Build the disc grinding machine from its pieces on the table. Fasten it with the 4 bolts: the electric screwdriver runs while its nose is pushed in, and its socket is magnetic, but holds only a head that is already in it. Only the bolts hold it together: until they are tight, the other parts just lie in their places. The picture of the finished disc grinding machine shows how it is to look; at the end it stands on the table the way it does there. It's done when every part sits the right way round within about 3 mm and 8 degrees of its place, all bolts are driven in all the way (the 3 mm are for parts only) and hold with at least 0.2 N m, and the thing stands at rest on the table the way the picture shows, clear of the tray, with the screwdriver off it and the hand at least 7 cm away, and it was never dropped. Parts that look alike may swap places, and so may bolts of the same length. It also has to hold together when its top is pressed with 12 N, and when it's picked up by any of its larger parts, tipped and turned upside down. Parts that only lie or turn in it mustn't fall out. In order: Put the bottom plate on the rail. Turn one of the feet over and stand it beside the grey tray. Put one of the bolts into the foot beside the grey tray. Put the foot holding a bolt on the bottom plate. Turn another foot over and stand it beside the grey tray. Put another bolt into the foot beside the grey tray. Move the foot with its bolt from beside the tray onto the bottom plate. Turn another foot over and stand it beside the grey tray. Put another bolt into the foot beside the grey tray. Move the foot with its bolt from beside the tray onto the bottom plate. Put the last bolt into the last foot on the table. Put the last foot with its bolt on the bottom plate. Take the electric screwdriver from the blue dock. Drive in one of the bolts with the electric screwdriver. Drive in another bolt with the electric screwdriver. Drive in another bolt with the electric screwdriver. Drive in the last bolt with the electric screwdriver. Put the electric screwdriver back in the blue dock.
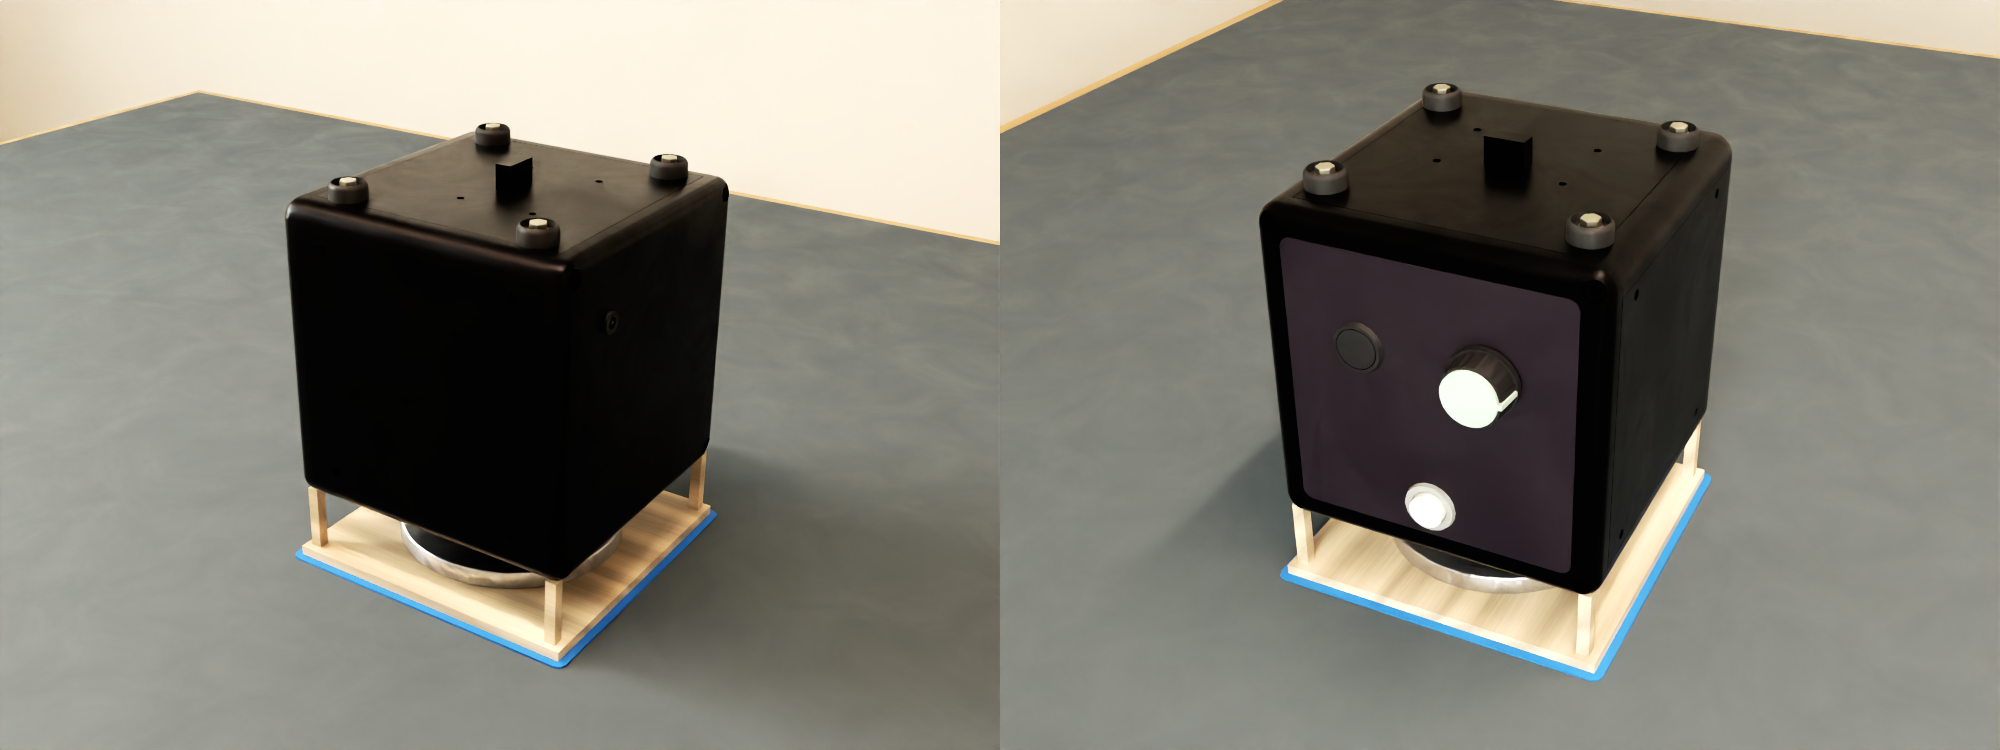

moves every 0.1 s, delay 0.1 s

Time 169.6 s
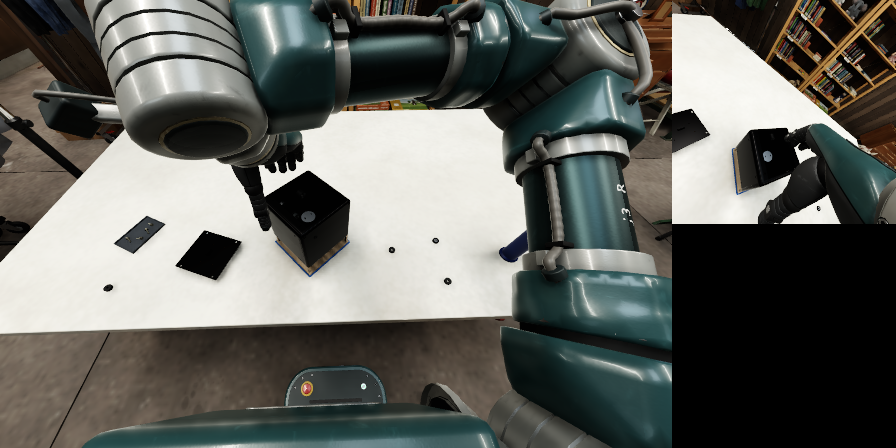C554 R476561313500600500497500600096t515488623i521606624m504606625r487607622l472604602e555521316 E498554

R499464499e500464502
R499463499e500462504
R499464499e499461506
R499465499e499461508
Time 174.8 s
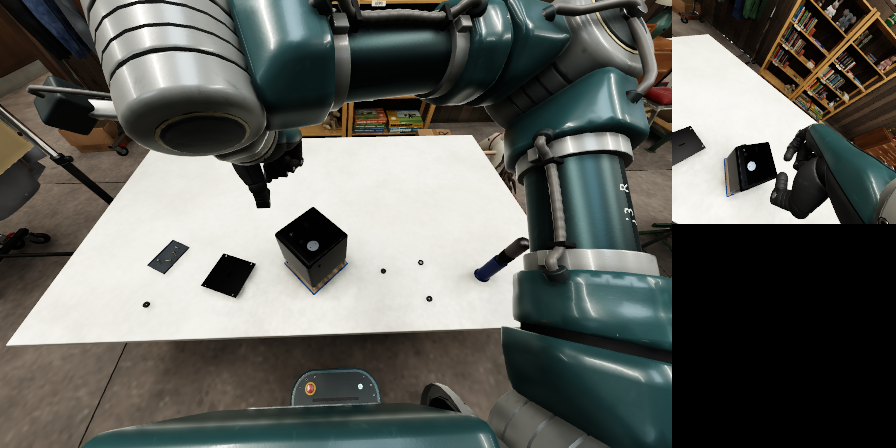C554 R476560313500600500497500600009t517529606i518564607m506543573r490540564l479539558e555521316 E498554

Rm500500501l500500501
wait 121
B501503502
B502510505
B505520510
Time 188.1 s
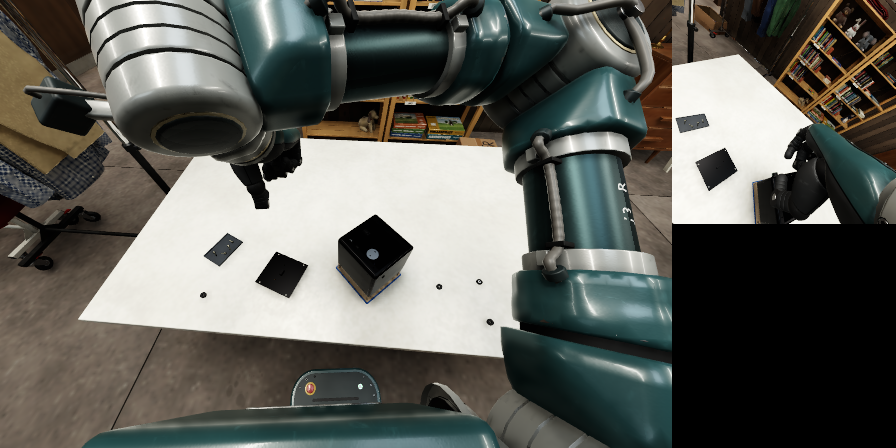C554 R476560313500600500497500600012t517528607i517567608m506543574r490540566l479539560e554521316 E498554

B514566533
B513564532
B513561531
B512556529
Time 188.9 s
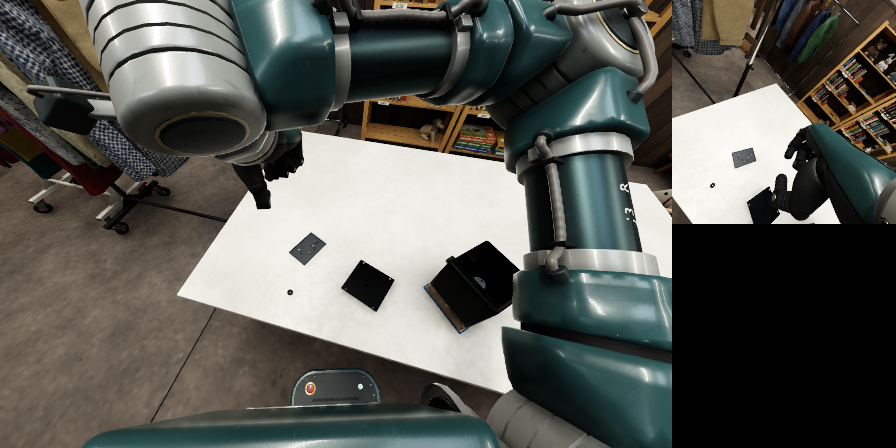C554 R476560313500600500497500600012t517528607i517567608m506543574r490540566l479539560e555521315 E498554

B505519509
B503510505
hold
hold
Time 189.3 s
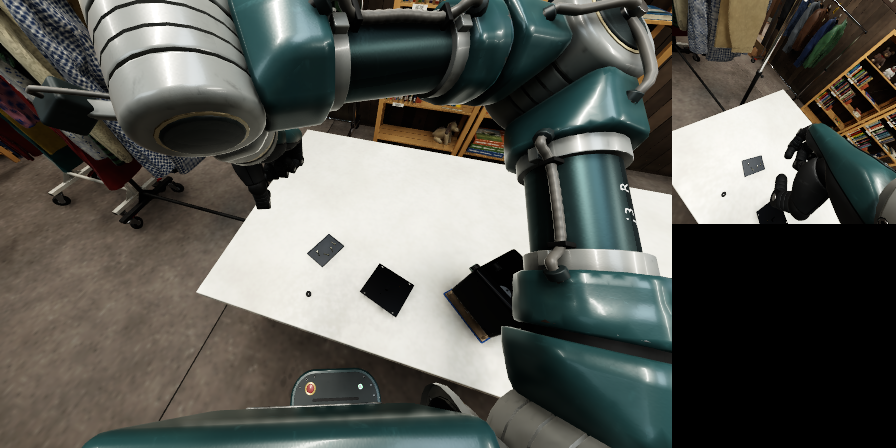C554 R477560313500600500497500600012t517528607i517567608m506543574r490540566l479539560e556521315 E498554

hold
hold
hold
hold
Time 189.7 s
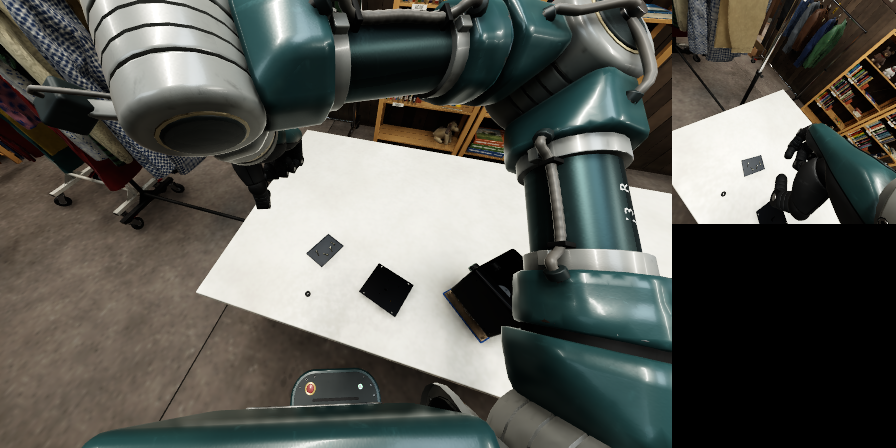C554 R476560313500600500497500600012t517528607i517567608m506543574r490540566l479539560e554521316 E498554

hold
hold
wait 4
E498500
E481499
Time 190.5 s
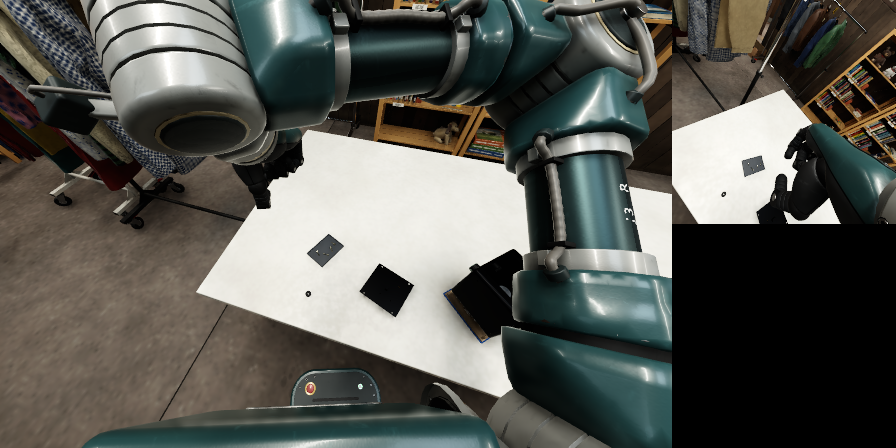C554 R476560313500600500497500600012t517528607i517567608m506543574r490540566l479539560e555521316 E498554

E452498
E418496
E393495
E384494
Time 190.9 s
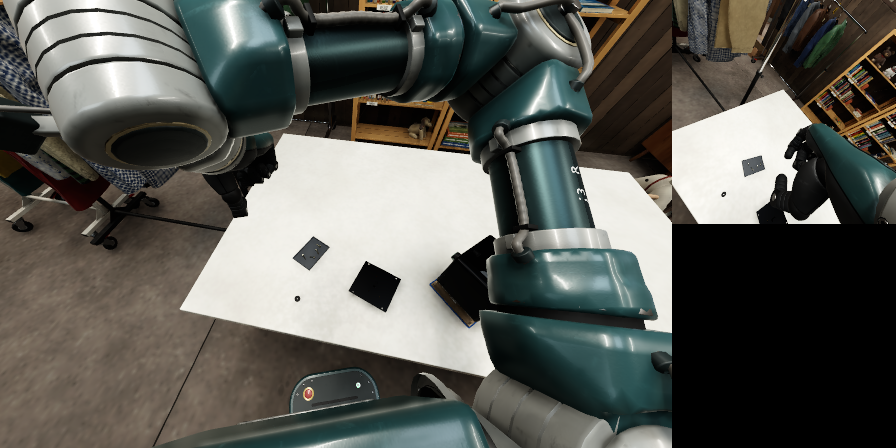C554 R464560308500600500481500598012t517528607i517567608m506543574r490540566l479539560e541521323 E489553

E396495
E426497
hold
hold
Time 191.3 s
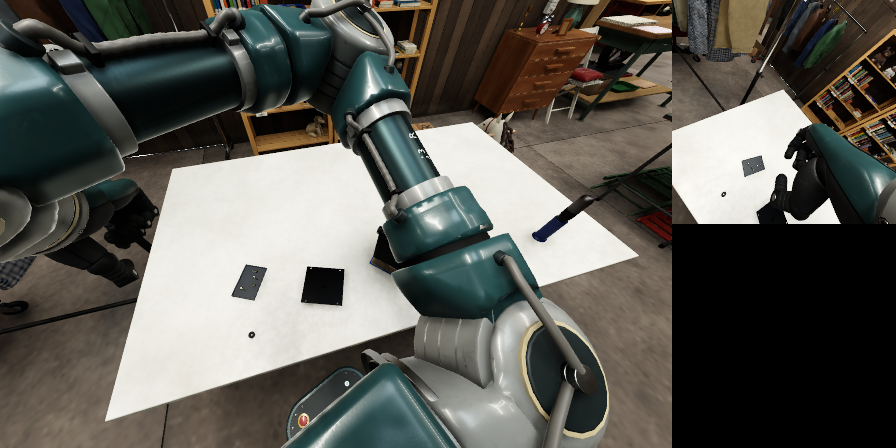C552 R436561285500600500441500581012t517528607i517567608m506543574r490540566l479539560e499521331 E464552

hold
hold
hold
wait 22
R500501498499499500500
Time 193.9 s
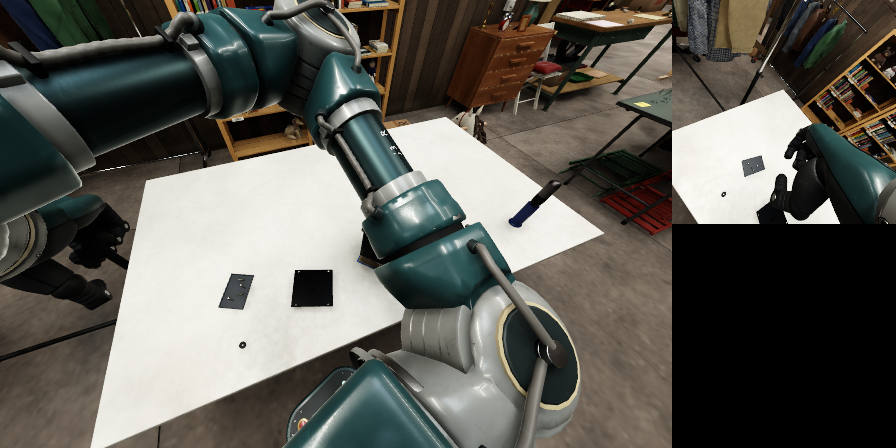C552 R433561281500600500436500577012t517528607i517567608m506543574r490540566l479539560e493521331 E460552

R499503498498498499500
R499504498497496499500e501512506
R499505498496495499500
R499507498494494499500e503521509
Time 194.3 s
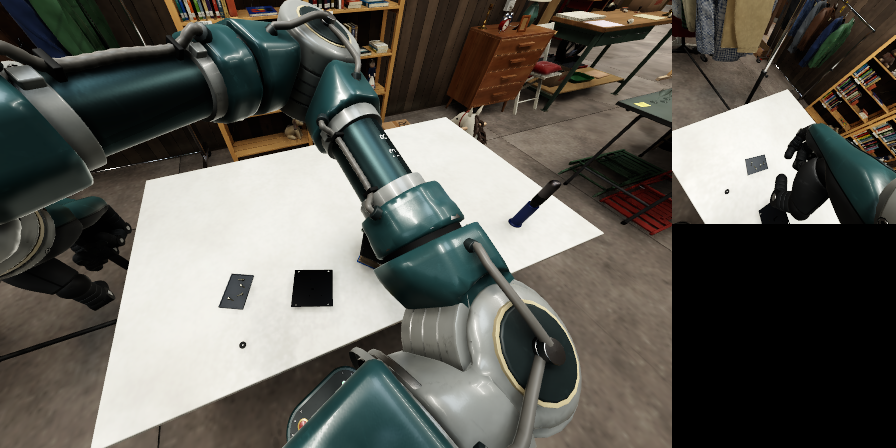C552 R433562281501600496433503574012t517528607i517567608m506543574r490540566l479539560e494524332 E460552

R499509498493493499500
R498510499492491500500e506530511
R498511499492490500500e507534512
R499512500491490500500e508538511
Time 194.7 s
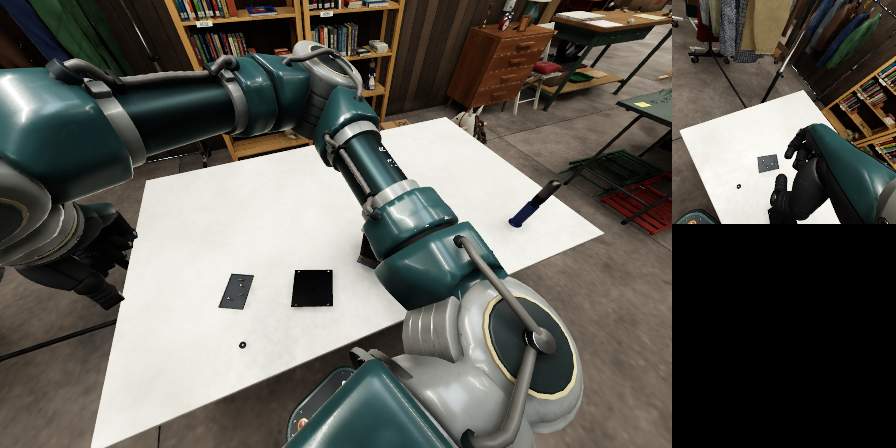C552 R432566280503599486425512565012t517528607i517567608m506543574r490540566l479539560e495533336 E460552

R499513501490490501500e512540511
R500514503490489502500e515543510
R500515505491489504500e518545508
R500517506491490505500e520547506
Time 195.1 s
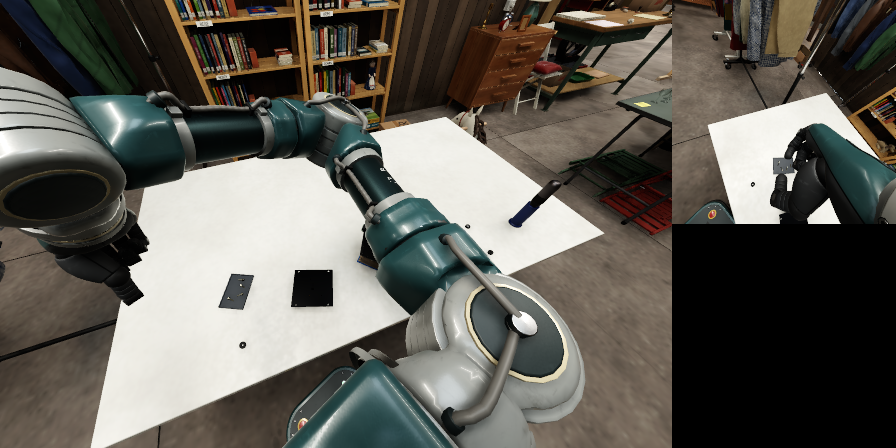C552 R432572281504596473416518550012t517528607i517567608m506543574r490540566l479539560e500550340 E460552

R502519508491490505500e523548503
R503520511492491505500e527549500
R504522513493492506500e530548497
R505525514494492507500e533548494
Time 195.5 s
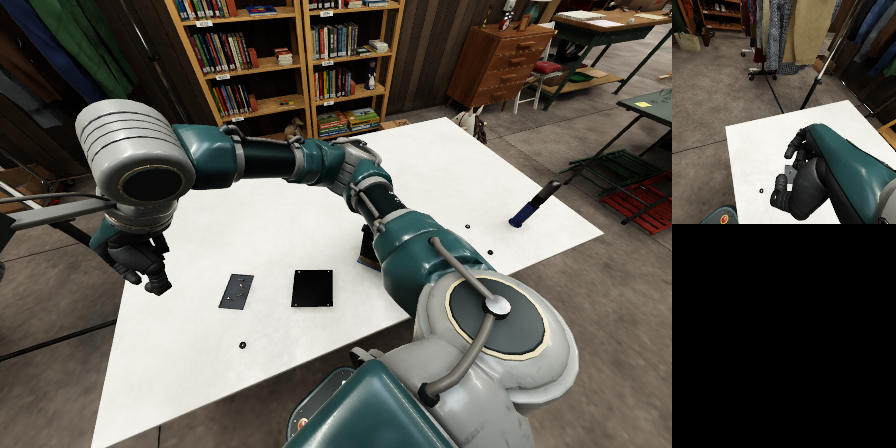C552 R433580285502592461408517536012t517528607i517567608m506543574r490540566l479539560e509570341 E460552

R507527516495493508500e536546491
R510528518497495508500e539542488
R512531519499496508500e541539485
R514532519500496507500e542535483
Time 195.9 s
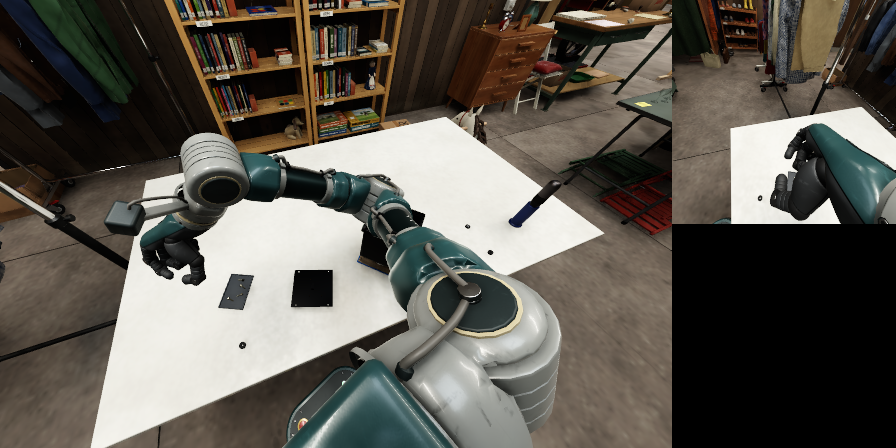C552 R436591293495589456404508526012t517528607i517567608m506543574r490540566l479539560e523588338 E460552

R517534519502497506500e543531481
R519534519504498506500e544526479
R522535518505498505500e544521478
R524535517507498504500e543516478
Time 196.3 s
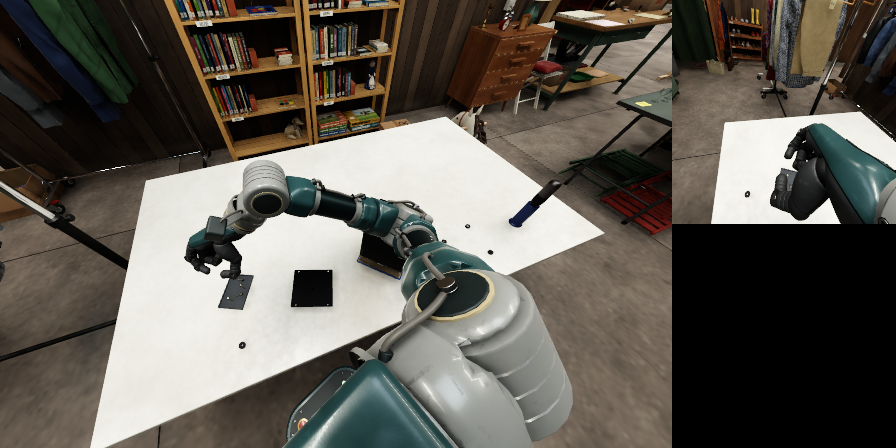C552 R442603301489590457403499522012t517528607i517567608m506543574r490540566l479539560e541602330 E460552

R526534516508498503500e542511478
R527532515509498502500e540507478
R527531513509498501500e538503479
R527529512510497500500e535499480
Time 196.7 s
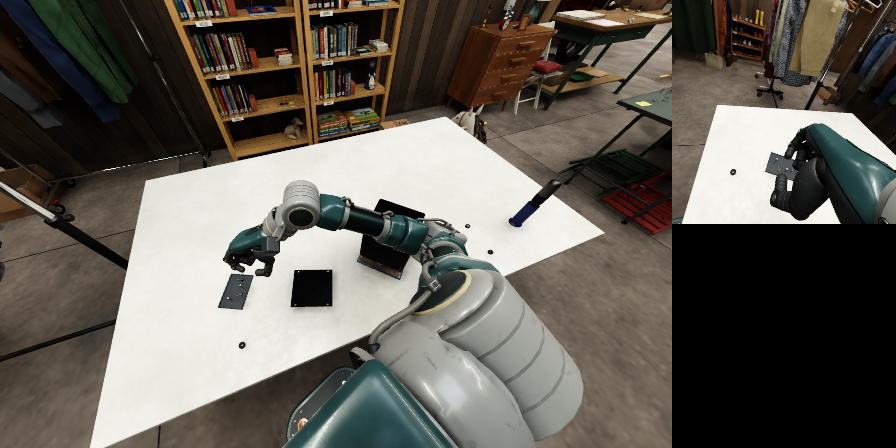C552 R454619310486594469402492518012t517528607i517567608m506543574r490540566l479539560e558607320 E460552

R528527510510497499500e533496481
R527524509510496498500e530494483
R526521507510496498500e527493485
R524519506509496498500
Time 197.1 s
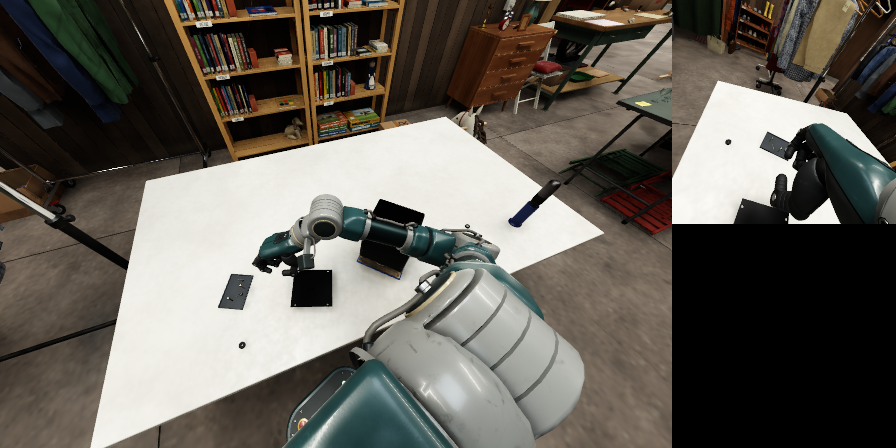C552 R466631315489598482401491512012t517528607i517567608m506543574r490540566l479539560e572606312 E460552

R522517505509496498500e522491489
R519514504508496498500
R517511502507496498500e515492491
R515509502506496498500
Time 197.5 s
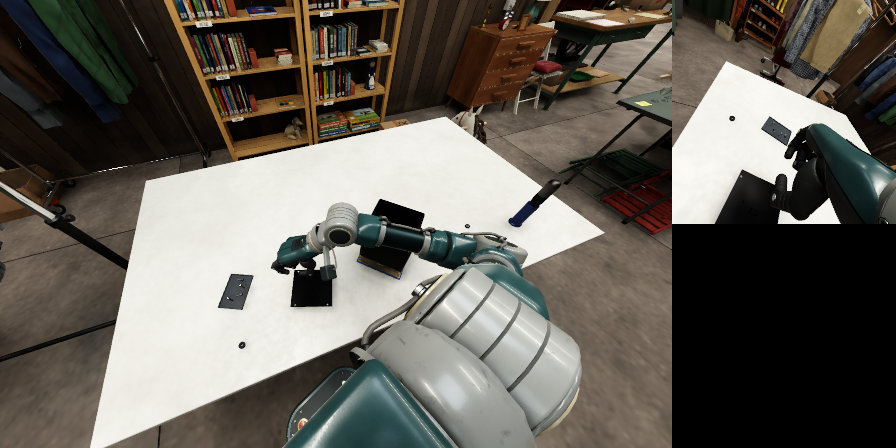C552 R475638318492599493400492505012t517528607i517567608m506543574r490540566l479539560e581603308 E460552

R512507502505497498500e511494494
R509505501504498498500
R505503500
R503502499501499500500
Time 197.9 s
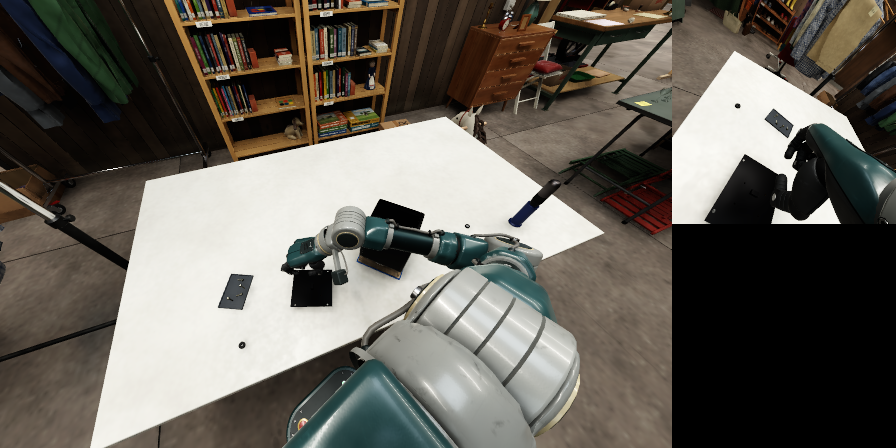C552 R480641319495600499400495501012t517528607i517567608m506543574r490540566l479539560e585600305 E460552

hold
hold
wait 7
R499503498t500502499i500498499
R499510498t501504498i501496498m500500498r500500499l500500499
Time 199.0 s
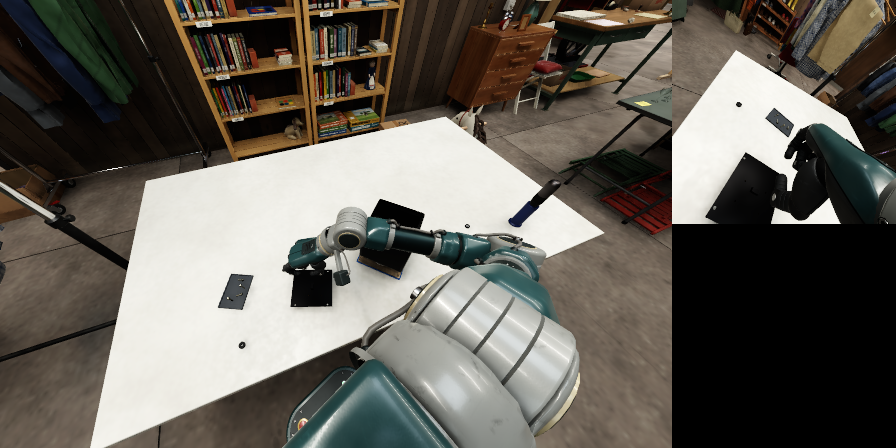C552 R480641320494600500400494500012t517528607i517567608m506543574r490540566l479539560e586599305 E460552

R500519498t501506498i501494498m500500497r500500497l501500497
R499529498501500499500t501506498i501495498m500500497
R499533498i500496499m500500497r500500497
R499533498t499496502i499503502m500500502r500500502l500500502
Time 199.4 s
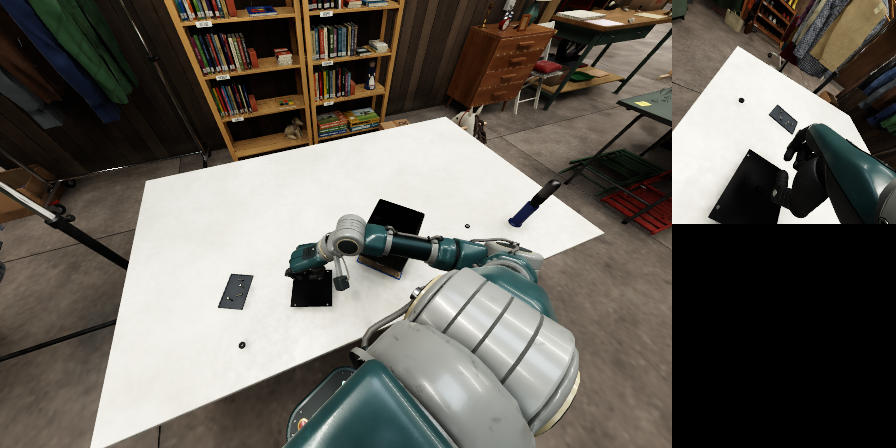C552 R480647319495600500400495500005t518532605i518562606m506543572r490540564l479539558e586602303 E460552

R500528498t499495502m500500502r500500502l500500502
R500521499
R500514499m500500502r500500502l500500501
R500508499t500499500r500500501
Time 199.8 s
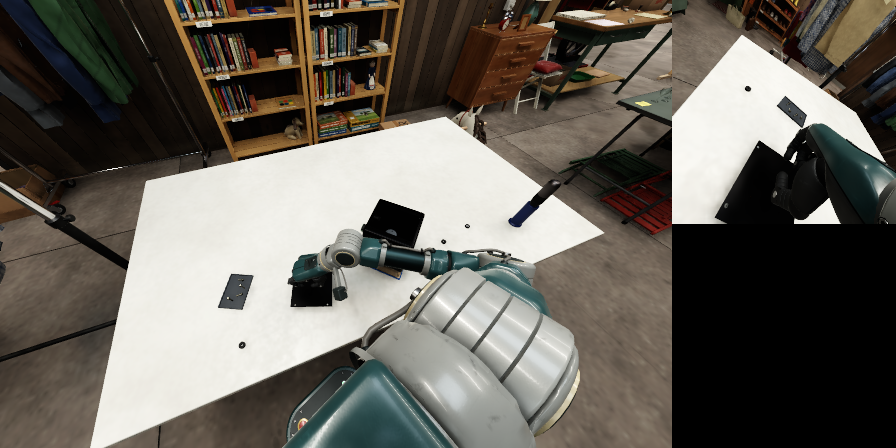C552 R480661319495600500400495500008t517530606i518564608m506543573r490540565l479539559e584606299 E460552

R500504498
hold
hold
hold
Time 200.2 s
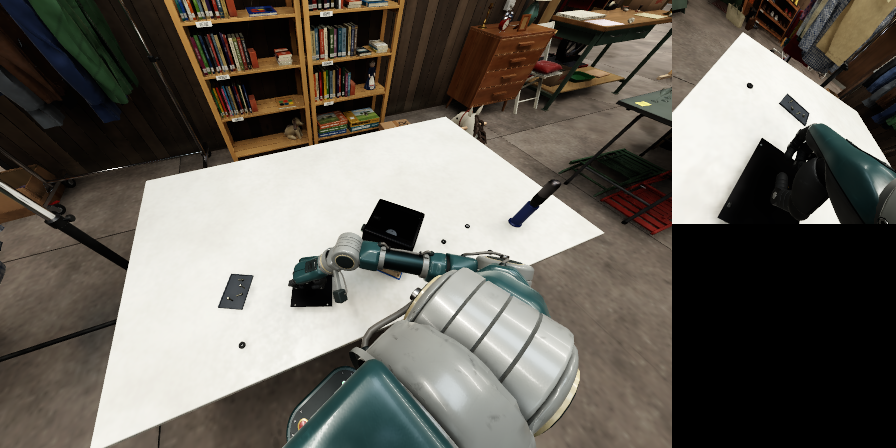C552 R480663319495600500400495500009t517529606i517565608m506543574r490540566l479539559e584607298 E460552

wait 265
R499500500
R500505503e499502498
R501511506
R502515508
R503515509
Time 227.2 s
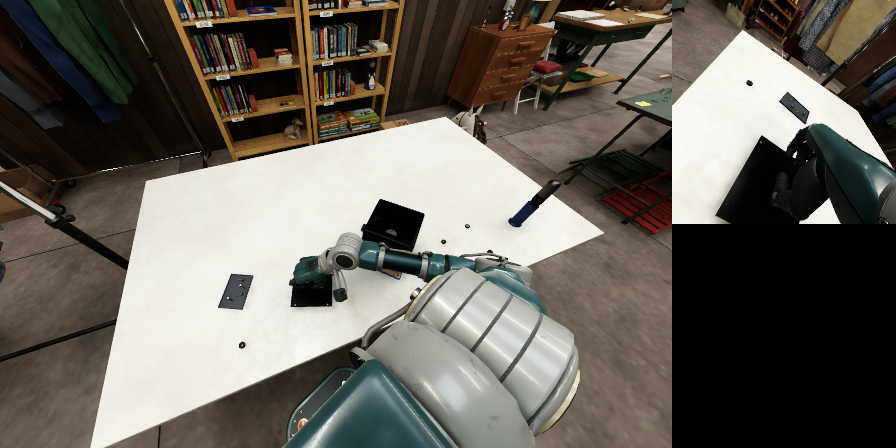C552 R480665320495600500400495500009t517529606i517565608m506543574r490540566l479539559e583608298 E460552

R503514508
R502512506
R500510503
R499508500
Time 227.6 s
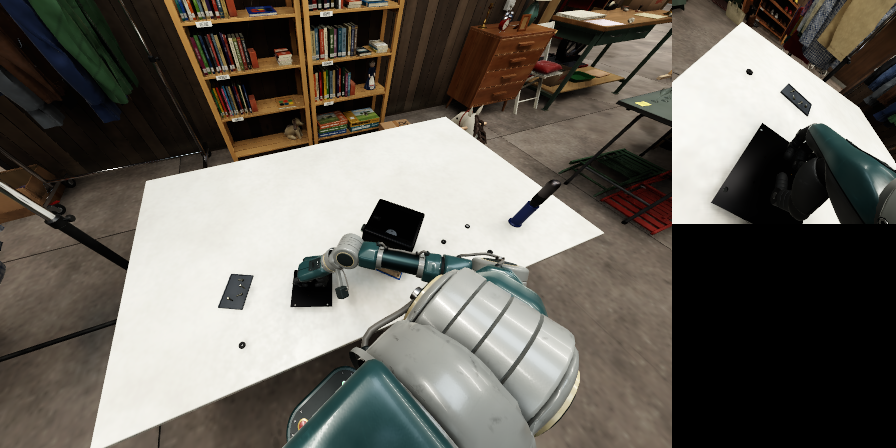C552 R481672324495600500400495500009t517529606i517565608m506543574r490540566l479539559e582609298 E460552

R500507499
R500506499
hold
hold
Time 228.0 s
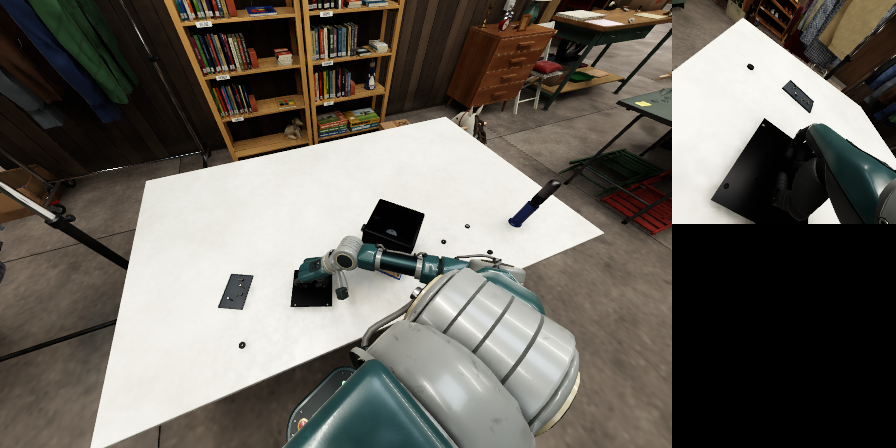C552 R481675325495600500400495500009t517529606i517565608m506543574r490540566l479539559e582610298 E460552

Rt500502500i500497500
Rt501505500i501495500
Ri501495500
Rt500503500i501495500
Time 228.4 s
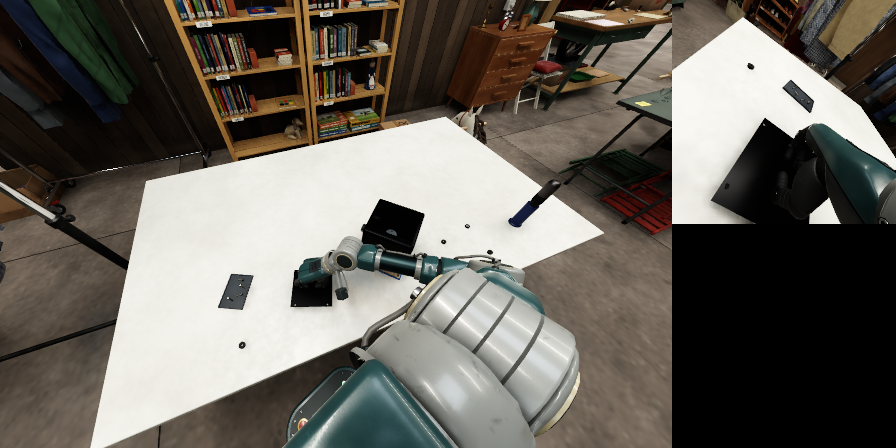C552 R481675325495600500400495500005t518532606i518561608m506543574r490540566l479539559e581610298 E460552

Rt500502500i501495500
Ri500495500
Rt500497500i500495500
Ri500495499
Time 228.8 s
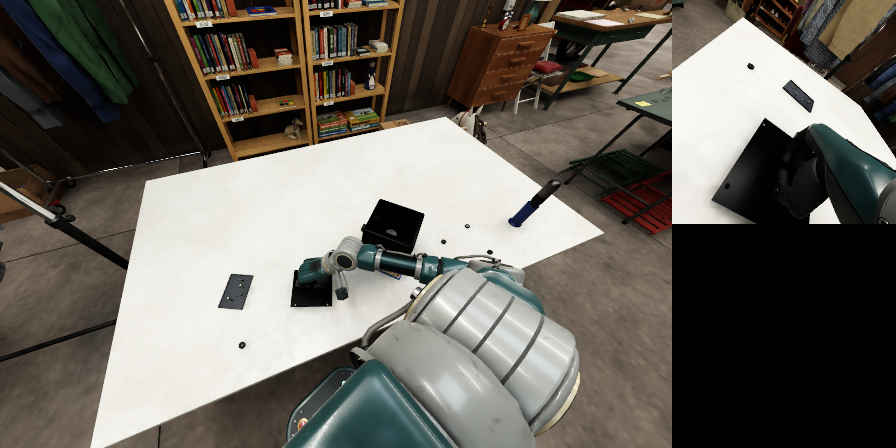C552 R481675325495600500400495500000t518534606i519556608m506543574r490540566l479539559e581610298 E460552

Rt500501499i500498498m500501499r500500499
Rt500503499m500500497r500500497l500500498
Rt500504499i500499499
Rm500500497r500500497l501500497
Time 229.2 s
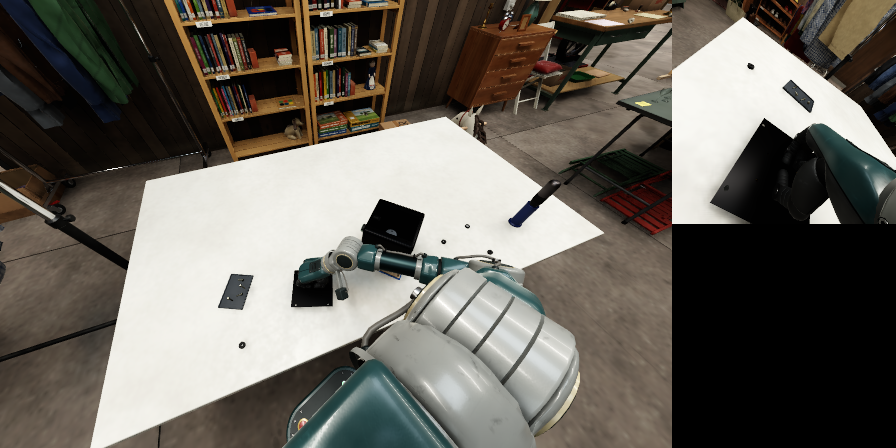C552 R481675325495600500400495500000t518534606i519554607m506544573r490540565l479539559e581610298 E460552

Ri500497499m500500497r500501498
Rr500501498l501501498
Rm500500498
Rr500501498l500501499
hold
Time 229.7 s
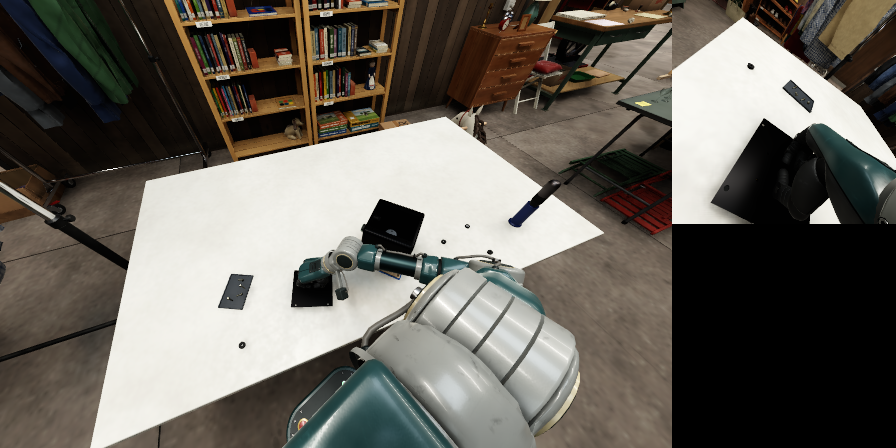C552 R481675325495600500400495500000t518535606i519554608m507543569r490541561l479540555e581610298 E460552

R500495499
R500491499
R500488499m500500499
R500488498
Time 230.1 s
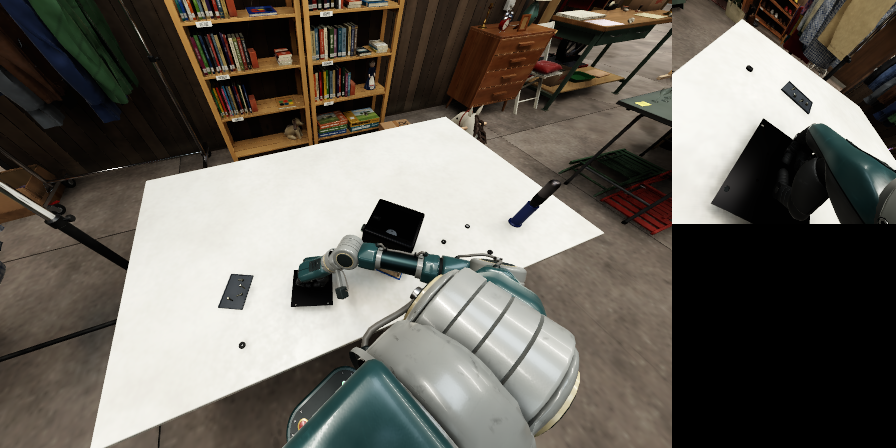C552 R481673325495600500400495500000t518535606i519554608m507544568r490541560l479540555e582609298 E460552

R499491498
R499496499
hold
hold
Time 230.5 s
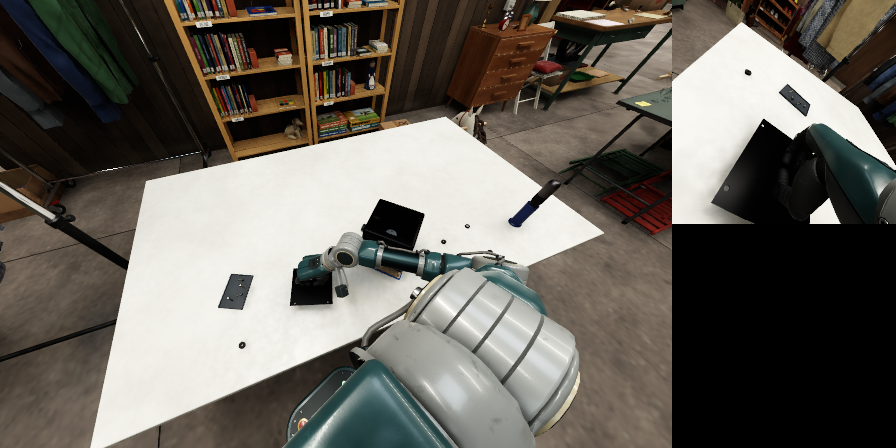C552 R481670325495600500400495500000t518535606i519554608m507544568r490541560l479540555e583608299 E460552

hold
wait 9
R500498499
R502492500500501500500
R505483501500502500500
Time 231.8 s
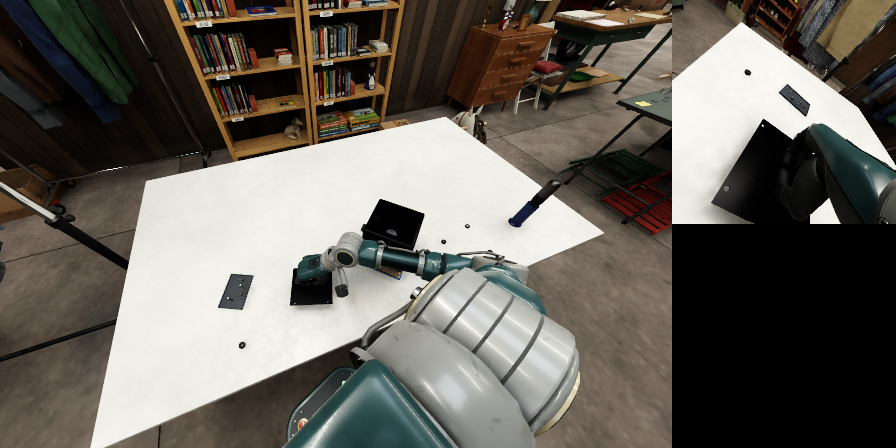C552 R481670325495600500400495500000t518535606i519554608m507544568r490541560l479540555e583608299 E460552

R508472502500503500500
R510464504500503500500
R512459505500504500500e517475507
R512457506500504500500
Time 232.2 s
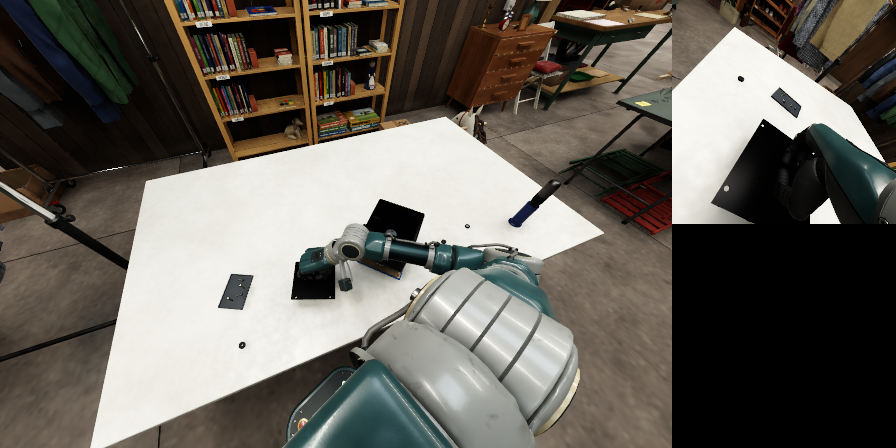C552 R484660326495600500400495504000t518535606i519554608m507544568r490541560l479540555e587602301 E460552

R512457506500504500500
R512457506500504500500
R512457505500505500500e515469505
R512457505500505499500
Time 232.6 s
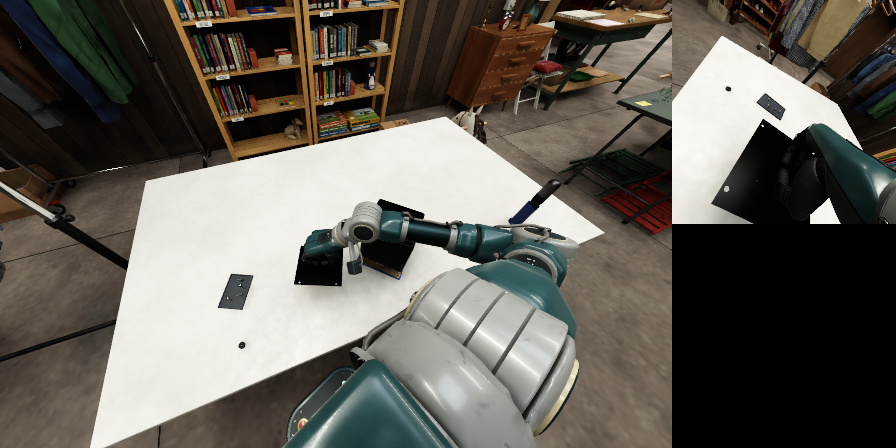C552 R490641329494600501401494510000t518535606i519554608m507544568r490541560l479540555e594589304 E460552

R514458506500504499500
R516458507500504500500
R518460508500505500500
R521461510500505500500
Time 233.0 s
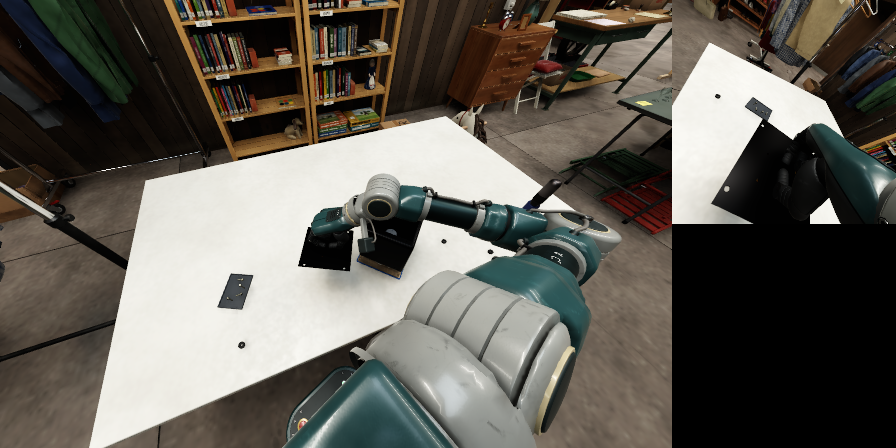C552 R496623332495600501402495517000t518535606i519554608m507544568r490541560l479540555e599580303 E460552

R524464512500505499500
R527469514500506499500
R531474516500506500500
R534480518500505500500
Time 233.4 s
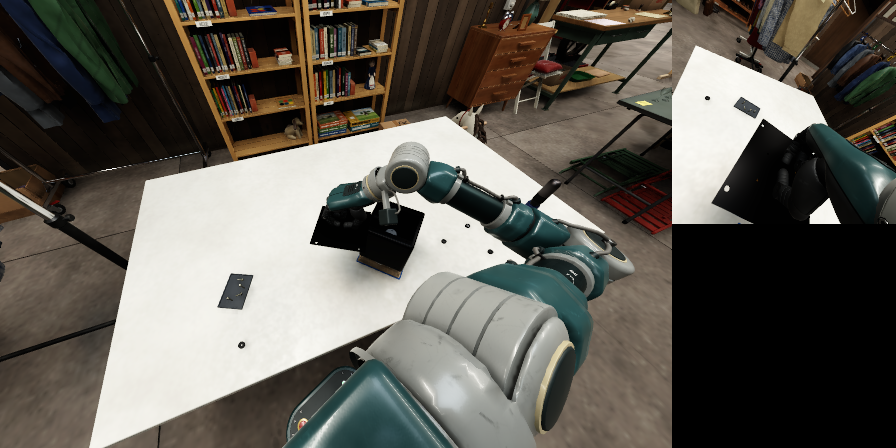C552 R506608337495600502403495524000t518535606i519554608m507544568r490541560l479540555e601584297 E460552

R538488520500505499500
R539495521500505499500
R540500521500505500500e502508483
R539505521500505500500
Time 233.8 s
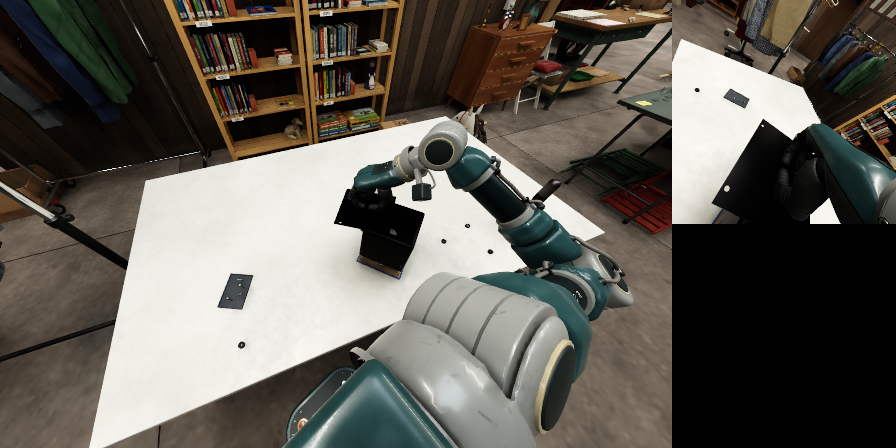C552 R519602345495600502405494531000t518535606i519554608m507544568r490541560l479540555e602589290 E460552

R538511519500505499500
R535517517500505499500
R529526514500505499500
R521533511500505499500
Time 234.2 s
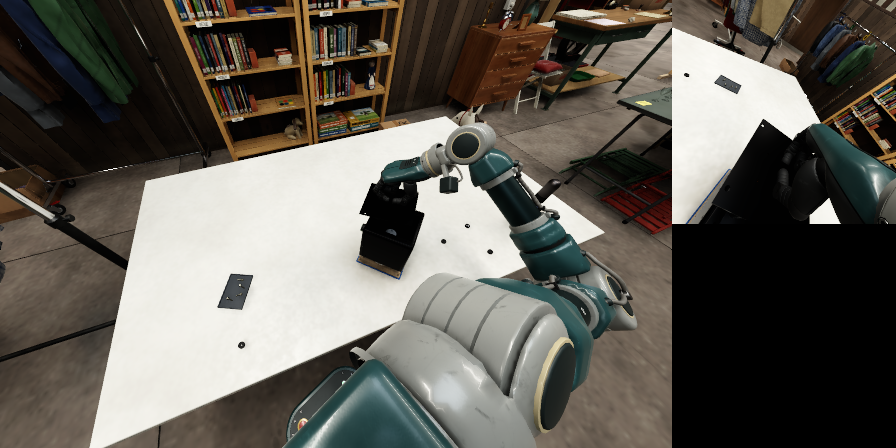C552 R538607354495600502408494538000t518535606i519554608m507544568r490541560l479540555e602593283 E460552

R514532507500504499500
R508527504500503500500
R504519501
R501512500501501500500
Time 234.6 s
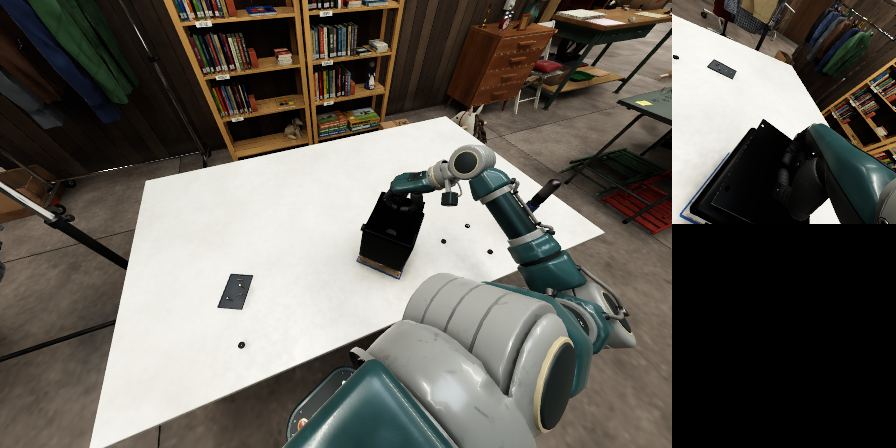C552 R544618358496600502410495543000t518535606i519554608m507544568r490541560l479540555e601597278 E460552

R500506499
hold
hold
hold
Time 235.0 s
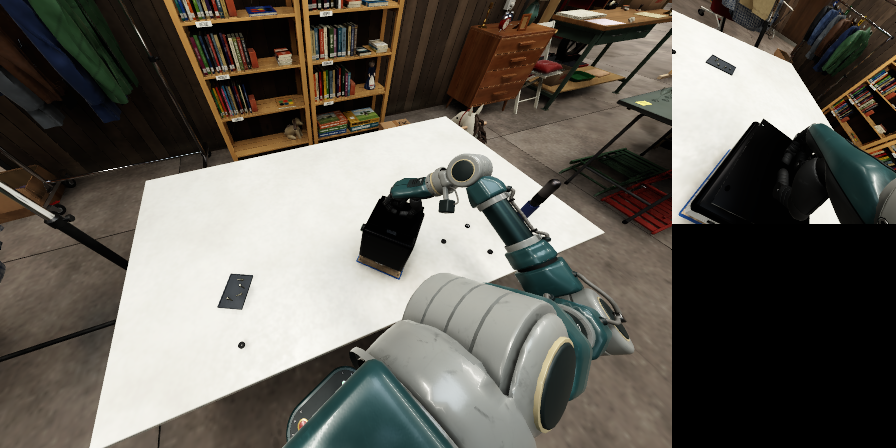C552 R545623358495600503411495545000t518535606i519554608m507544568r490541560l479540555e600598276 E460552

hold
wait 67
R500501500501501498500
R501504500504502496500i501497498
R502507500506503495500
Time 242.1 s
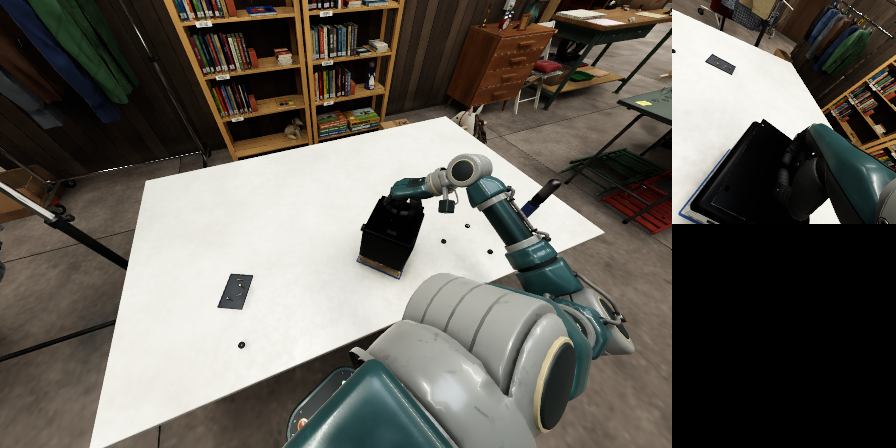C552 R545624358496600503411495545000t518535606i519554608m507544568r490541560l479540555e600598276 E460552

R502508499506502495500
R501507499504501496500e501499494
R500506500502501498500
R499506500
